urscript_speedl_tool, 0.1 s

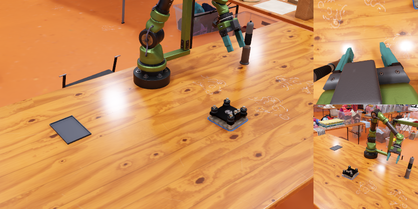R 367 669 1526, 37 83 -42, -75 -1 -67, 75. Camera 815, 1 54 84, 100 -1 0

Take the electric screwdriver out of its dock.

speedl(in_tool([-0.120, -0.087, -0.057, 0.26, 0.09, -0.35]), a=5)
rq_move(51)
